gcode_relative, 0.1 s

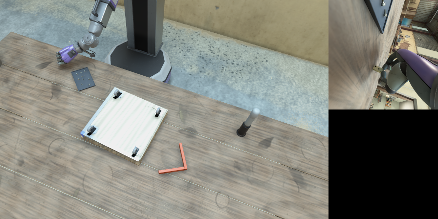R 647 -181 30, -2 -87 -50, 100 -3 1, 0, tips 16 38 103, 19 57 104, 7 33 70, -8 28 64, -17 31 57. Base. Camera 1391 685 1107, -51 -14 -85, -35 93 5

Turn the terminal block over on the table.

M100 (thumb) -1.1 -1.0 0.0
M100 (index) 0.0 2.0 0.0
M100 (ring) -0.9 0.0 1.2
